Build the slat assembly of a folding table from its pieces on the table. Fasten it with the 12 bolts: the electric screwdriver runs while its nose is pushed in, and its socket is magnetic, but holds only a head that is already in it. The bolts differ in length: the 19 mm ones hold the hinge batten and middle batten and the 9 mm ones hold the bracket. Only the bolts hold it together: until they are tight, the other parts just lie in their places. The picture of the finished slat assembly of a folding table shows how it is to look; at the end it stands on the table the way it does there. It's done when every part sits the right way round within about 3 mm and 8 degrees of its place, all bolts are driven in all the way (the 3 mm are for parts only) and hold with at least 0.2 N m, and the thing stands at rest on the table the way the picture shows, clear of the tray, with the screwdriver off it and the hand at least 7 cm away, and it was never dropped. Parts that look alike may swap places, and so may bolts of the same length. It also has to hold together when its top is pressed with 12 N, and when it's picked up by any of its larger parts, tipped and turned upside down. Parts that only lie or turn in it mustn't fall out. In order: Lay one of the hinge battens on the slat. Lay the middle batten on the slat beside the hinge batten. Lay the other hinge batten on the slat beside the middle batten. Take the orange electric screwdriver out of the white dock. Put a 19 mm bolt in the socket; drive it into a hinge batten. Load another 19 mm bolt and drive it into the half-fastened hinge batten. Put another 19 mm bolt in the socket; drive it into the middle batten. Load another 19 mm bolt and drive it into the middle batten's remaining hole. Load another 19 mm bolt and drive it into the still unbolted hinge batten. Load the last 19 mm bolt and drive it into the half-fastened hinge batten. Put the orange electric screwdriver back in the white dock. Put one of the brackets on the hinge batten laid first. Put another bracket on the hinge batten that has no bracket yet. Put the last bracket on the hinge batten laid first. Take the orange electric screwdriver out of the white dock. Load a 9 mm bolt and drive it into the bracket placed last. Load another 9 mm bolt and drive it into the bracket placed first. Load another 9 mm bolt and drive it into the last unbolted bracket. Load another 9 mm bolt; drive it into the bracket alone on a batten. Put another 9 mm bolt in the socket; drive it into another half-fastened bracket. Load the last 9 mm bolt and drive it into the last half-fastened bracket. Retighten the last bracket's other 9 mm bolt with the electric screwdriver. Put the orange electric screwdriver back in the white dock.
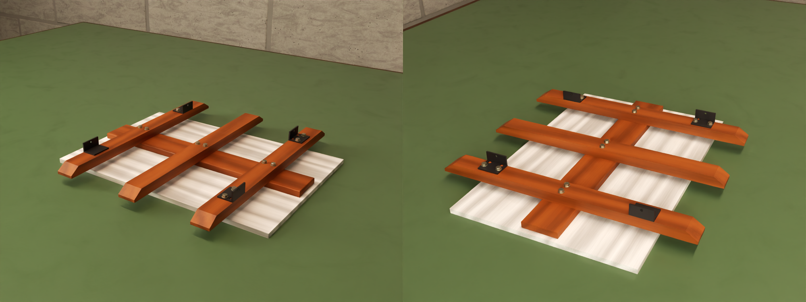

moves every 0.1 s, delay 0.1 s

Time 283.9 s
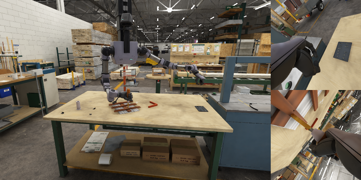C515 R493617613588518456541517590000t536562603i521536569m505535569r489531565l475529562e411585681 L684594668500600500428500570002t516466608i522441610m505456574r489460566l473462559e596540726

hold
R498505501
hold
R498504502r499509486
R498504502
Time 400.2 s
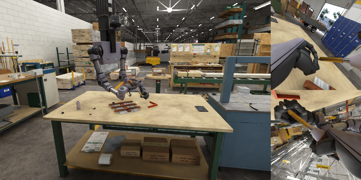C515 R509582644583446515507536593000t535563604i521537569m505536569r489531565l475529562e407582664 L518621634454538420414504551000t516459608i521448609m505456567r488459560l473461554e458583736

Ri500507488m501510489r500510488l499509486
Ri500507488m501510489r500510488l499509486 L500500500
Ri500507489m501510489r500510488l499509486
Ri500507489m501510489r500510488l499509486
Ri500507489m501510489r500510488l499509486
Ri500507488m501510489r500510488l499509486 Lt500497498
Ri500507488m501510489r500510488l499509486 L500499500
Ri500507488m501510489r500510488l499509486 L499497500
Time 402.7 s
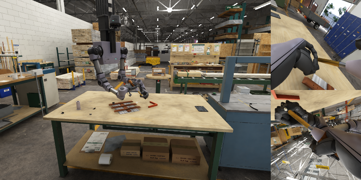C515 R508583645583447517505537593000t535563604i521537569m505536569r489531565l475529562e407582664 L517620635452539421413495550000t516459608i521448609m505456567r488459560l473461554e455583734

R501500505490489504500i500507488m501510489r500510488l499509487 L506503496494520493500
R500501504492491503500i500507489m501510489r500510488l499509486 L505502496493522492500
R500500503495495502500i500507489m501510489r500510488l499509486 L504501496493520492500
R500500501i500507489m501510489r500510488l499509486 L502500497495514494500
Ri500507488m501510489r500510488l499509486
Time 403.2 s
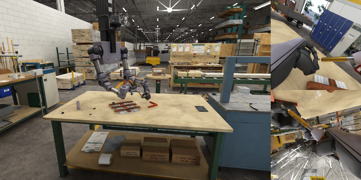C515 R508583648581453534491548587000t535563604i521537569m505536569r489531565l475529562e410581659 L518621633434539436434511574000t516458608i521448609m505456567r488459560l473461554e474581733

Ri500507488m501510489r500510488l499509486 L500500500500502500500
Ri500507488m501510489r500510488l499509486
Ri500507489m501510489r500510488l499509486
Ri500507489m501510489r500510488l499509486
Ri500507488m501510489r500510488l499509486 L500500500
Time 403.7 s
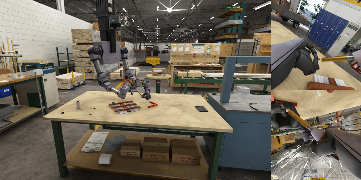C515 R508583648581453534491548587000t535563604i521537569m505536569r489531565l475529562e410581659 L518621633432539438437512577000t516458608i521448609m505456567r488459560l473461554e478580732

R499496501i500507488m501510489r500510488l499509486 L501502500
R495487504i500507488m501510489r500510488l499509486 L504507500
R491478508500499500500i500507489m501510489r500510488l499509486 L507513500
R489470512i500507489m501510489r500510488l499509486 L507515499499501500500
R489467513i500507488m501510489r500510488l499509486 L505513499
R490470512i500507488m501510489r500510488l499509486 L503507499
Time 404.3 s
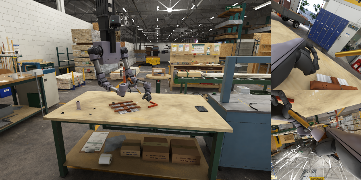C515 R504574652581453535491548587000t535563604i521537569m505536569r489531565l475529562e406582664 L521626633431538438437512577000t516458608i521448609m505456567r488459560l473461554e484578730

R492480508i500507488m501510489r500510488l499509486
R496489504i500507489m501510489r500510488l499509486
Ri500507489m501510489r500510488l499509486
Ri500507488m501510489r500510488l499509486
Ri500507488m501510489r500510488l499509486
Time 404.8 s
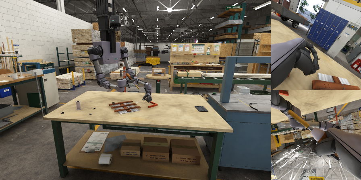C515 R502567654581453535491548587000t535563604i521537569m505536569r489531565l475529562e405583667 L521627633432538438437513577000t516458608i521448609m505456567r488459560l473461554e484578730

Ri500507488m501510489r500510488l499509486
Ri500507489m501510489r500510488l499509486
Ri500507489m501510489r500510488l499509486
Ri500507488m501510489r500510488l499509486
Ri500507488m501510489r500510488l499509486
Ri500507488m501510489r500510488l499509486
Ri500507489m501510489r500510488l499509486
Ri500507489m501510489r500510488l499509486
Ri500507488m501510489r500510488l499509486
Ri500507488m501510489r500510488l499509486
Ri500507488m501510489r500510488l499509486
Ri500507489m501510489r500510488l499509486
Ri500507489m501510489r500510488l499509486
Ri500507488m501510489r500510488l499509486
Ri500507488m501510489r500510488l499509486
Ri500507488m501510489r500510488l499509486
Ri500507489m501510489r500510488l499509486
Ri500507489m501510489r500510488l499509486
Ri500507488m501510489r500510488l499509486
Ri500507488m501510489r500510488l499509486
Ri500507488m501510489r500510488l499509486
Ri500507489m501510489r500510488l499509486
Ri500507489m501510489r500510488l499509486
Ri500507488m501510489r500510488l499509486
Ri500507488m501510489r500510488l499509486
Ri500507488m501510489r500510488l499509486
Ri500507489m501510489r500510488l499509486
Ri500507489m501510489r500510488l499509486
Ri500507488m501510489r500510488l499509486
Ri500507488m501510489r500510488l499509486
Ri500507488m501510489r500510488l499509486
Ri500507489m501510489r500510488l499509486
Ri500507489m501510489r500510488l499509486
Ri500507488m501510489r500510488l499509486
Ri500507488m501510489r500510488l499509486
Ri500507488m501510489r500510488l499509486
Ri500507489m501510489r500510488l499509486
Ri500507489m501510489r500510488l499509486
Ri500507488m501510489r500510488l499509486
R501504498i500507488m501510489r500510488l499509486 L499496501
R503513494i500507488m501510489r500510488l499509485 L497490503
R506524489i500507489m501510489r500510488l499509485 L495484505501499499500
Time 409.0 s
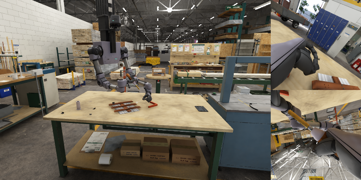C515 R502568654581453535491548587000t535563604i521537569m505536569r489531565l475529562e405582666 L521626633432538438437512577000t516458608i521448609m505456567r488459560l473461554e484578730

R509532485i500507489m501510489r500510488l499509486 L494482506
R511534485499500500500i500507489m501510489r500510488l499509486 L495484504
R513528490i500507488m501510489r500510488l499509486
R511517496i500507488m501510489r500510488l499509486
Ri500507488m501510489r500510488l499509486
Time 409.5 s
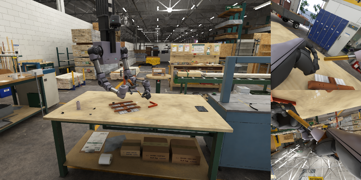C515 R507583648580452536491549587000t535563604i521537569m505536569r489531565l475529562e409581659 L519620635433540438437512576000t516458608i521448609m505456567r488459560l473461554e477581734

R502501500500500502500i500507489m501510489r500510488l499509486 L500499501
Ri500507489m501510489r500510488l499509486
Ri500507489m501510489r500510488l499509486
Ri500507488m501510489r500510488l499509486
Ri500507488m501510489r500510488l499509486
Ri500507488m501510489r500510488l499509486
Ri500507489m501510489r500510488l499509486 Lt502497498
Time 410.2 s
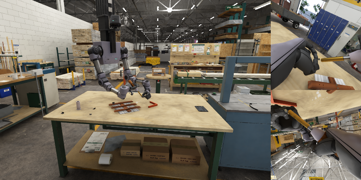C515 R508584648580452535490548587000t535563604i521537569m505536569r489531565l475529562e410580658 L519620635432540438437512577000t516458608i521448609m505456567r488459560l473461554e477581734

Ri500507489m501510489r500510488l499509486
Ri500507489m501510489r500510488l499509486
Ri500507488m501510489r500510488l499509486 Li500503499
Ri500507488m501510489r500510488l499509486 L500501499
Ri500507488m501510489r500510488l499509486
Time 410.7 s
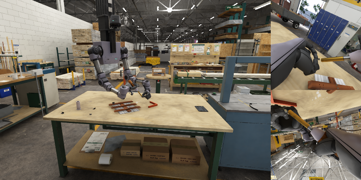C515 R508584648580452535490548587000t535563604i521537569m505536569r489531565l475529562e410580658 L519620635432540438437512577000t516459608i521448609m505456567r488459560l473461554e477581734

Ri500507489m501510489r500510488l499509486 L500499500
Ri500507489m501510489r500510488l499509486 L500499500
Ri500507489m501510489r500510488l499509486
Ri500507488m501510489r500510488l499509486
Ri500507488m501510489r500510488l499509486
Ri500507488m501510489r500510488l499509486
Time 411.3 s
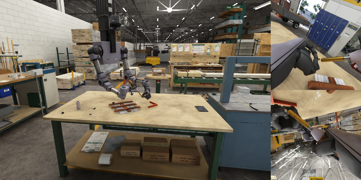C515 R508584648580452535490548587000t535563604i521537569m505536569r489531565l475529562e410580658 L519620635432540438437512577000t516459608i521449609m505456567r488459560l473461554e477581734

Ri500507489m501510489r500510488l499509486
Ri500507489m501510489r500510488l499509486
Ri500507489m501510489r500510488l499509486
Ri500507488m501510489r500510488l499509486
Ri500507488m501510489r500510488l499509486
Ri500507489m501510489r500510488l499509486
Ri500507489m501510489r500510488l499509486
Ri500507489m501510489r500510488l499509486
Ri500507488m501510489r500510488l499509486
Ri500507488m501510489r500510488l499509486
Ri500507488m501510489r500510488l499509486
Ri500507489m501510489r500510488l499509486 Lt501497498
Ri500507489m501510489r500510488l499509486
Ri500507489m501510489r500510488l499509486
Ri500507488m501510489r500510488l499509486
Ri500507488m501510489r500510488l499509486
Ri500507489m501510489r500510488l499509486
Ri500507489m501510489r500510488l499509486
Ri500507489m501510489r500510488l499509486
Ri500507488m501510489r500510488l499509486
Ri500507488m501510489r500510488l499509486
Ri500507489m501510489r500510488l499509486
Ri500507489m501510489r500510488l499509486
Ri500507489m501510489r500510488l499509486
Ri500507488m501510489r500510488l499509486 L500500500494501498500
Ri500507488m501510489r500510488l499509486 L498501500485502496500
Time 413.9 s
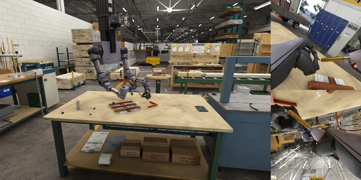C515 R508584648580452535490548587000t535563604i521537569m505536569r489531565l475529562e410580658 L519620635432539438437513577000t516459608i521449609m505456567r488459560l473461554e477581734

Ri500507488m501510489r500510488l499509486 L498501500479502494500
Ri500507489m501510489r500510488l499509486 L499500500478502494500
Ri500507489m501510489r500510488l499509486 L500499500484501496500
Ri500507489m501510489r500510488l499509486
Ri500507488m501510489r500510488l499509486 L500500500498500499500
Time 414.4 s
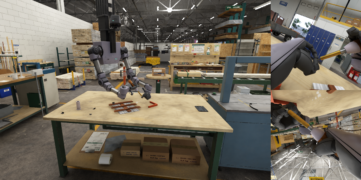C515 R508584648581452535490548587000t535563604i521537569m505536569r489531565l475529562e410580658 L518619635433525430441541570000t516459608i521449609m505456567r488459560l473461554e486578733

Ri500507488m501510489r500510488l499509486 L499500500
Ri500507489m501510489r500510488l499509486
Ri500507489m501510489r500510488l499509486
Ri500507489m501510489r500510488l499509486
Ri500507488m501510489r500510488l499509486
Ri500507488m501510489r500510488l499509486
Ri500507489m501510489r500510488l499509486
Ri500507489m501510489r500510488l499509486
Ri500507489m501510489r500510488l499509486 L499499500
Ri500507488m501510489r500510488l499509486 L497496501
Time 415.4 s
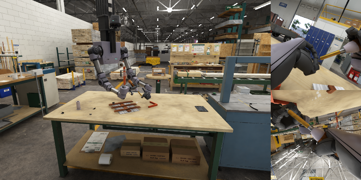C515 R508584648580452535490548587000t535563604i521537569m505536569r489531565l475529562e410580658 L518619635434525430442542570000t516459608i521449609m505456567r488459560l473461554e487578733

Ri500507488m501510489r500510488l499509486 L497496501
Ri500507488m501510489r500510488l499509486
Ri500507489m501510489r500510488l499509486 L500498499
Ri500507489m501510489r500510488l499509486 L501498498
Ri500507489m501510489r500510488l499509486 L500499499503499503500
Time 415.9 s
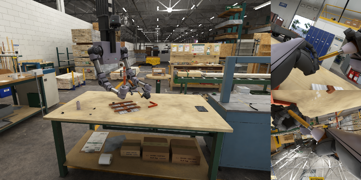C515 R508584648581453535490548587000t535563604i521537569m505536569r489531565l475529562e410580658 L517618635434525430442542570000t516459607i521449609m505456567r488459560l473461554e485579734

Ri500507489m501510489r500510488l499509486 L499501500507497508500
Ri500507488m501510489r500510488l499509486 L498502501510495513500
R500500500500500500500i500507489m501510489r500510488l499509486 L497503502511494514500
R500499500i500507489m501510489r500510488l499509486 L498502502508495511500
Ri500507489m501510489r500510488l499509486 L500501501504497505500
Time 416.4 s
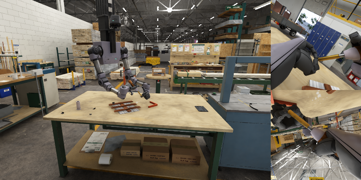C515 R508584648581452535490549587000t535563604i521537569m505536569r489531565l475529562e410580658 L516618635434523429433524570000t516459607i521449609m505456567r488459560l473461554e478581737

Ri500507489m501510489r500510488l499509486 L501501499501499501500
Ri500507489m501510489r500510488l499509486 L502502499
Ri500507489m501510489r500510488l499509486
Ri500507489m501510489r500510488l499509486
Ri500507489m501510489r500510488l499509487 Li500501499
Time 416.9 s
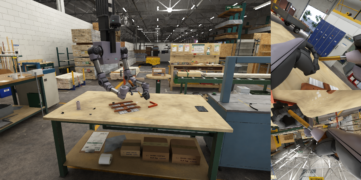C515 R508584648580452535491548587000t535563604i521537569m505536569r489531565l475529562e410580658 L517619635435523428430518569000t517459608i521449608m505456567r488459560l473461554e477582737

Ri500507489m501510489r500510488l499509487
Ri500507489m501510489r500510488l499509486 Lt501496498
Ri500507488m501510489r500510488l499509486
Ri500507488m501510489r500510488l499509486 Lt500497499i500502500
Ri500507489m501510489r500510488l499509486
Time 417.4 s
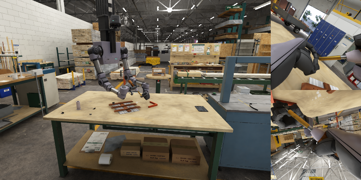C515 R508584648580452535491548587000t535563604i521537569m505536569r489531565l475529562e410580658 L517619635435523428430518569000t517459607i521449608m505456567r488459560l473461554e477582737

R501498500i500507489m501510489r500510488l499509486 L502501499502501499500
R502497500499500501500i500507489m501510489r500510488l499509486 L505502498506503497500i500502499
R503496500i500507489m501510489r500510488l499509486 L506502497509505495500t500496498
Ri500507489m501510489r500510488l499509486 L505500497511505494500i500502499
Ri500507489m501510489r500510488l499509486 L503499498509504495500i500503498m500500499
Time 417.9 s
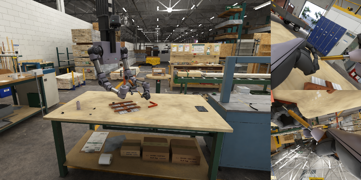C515 R508583648581453536490549587000t535563604i521537569m505536569r489531565l475529562e410580658 L518620635433530432433516573000t516458608i521449608m505456567r488459560l473461554e478581736

Ri500507489m501510489r500510488l499509486 L501499499505502497500t501496498i500504498m500499498r500499499l500499499
Ri500507489m501510489r500510488l499509486 L501499500t501495498r500499498
Ri500507489m501510489r500510488l499509486 Lm500499497r500499498l500499498
Ri500507488m501510489r500510488l499509486 L500500500i500505497r500499498
Ri500507488m501510489r500510488l499509486 L500501499t501495497m500500498r500499498l500499498
